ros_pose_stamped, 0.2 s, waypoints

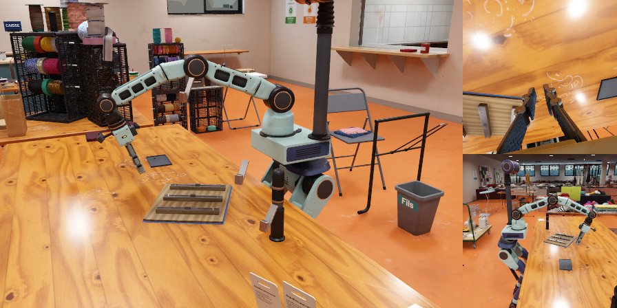R 586 -119 77, -35 2 -94, -4 -100 -1, 20. Base. Camera 881 1400 620, -39 -86 -31, -91 42 -2
pose: {position: {x: 0.5859, y: -0.1187, z: 0.0772}, orientation: {x: -0.984, y: 0.020, z: 0.176, w: 0.008}}
gripper: {position: 0.0201}
base: {forward: 0.0000, left: 0.0000, turn_left: 0.000}

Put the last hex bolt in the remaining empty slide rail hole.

pose: {position: {x: 0.5744, y: -0.1459, z: 0.0762}, orientation: {x: -0.977, y: -0.052, z: 0.207, w: -0.008}}
base: {forward: 0.0000, left: 0.0001, turn_left: 0.000}
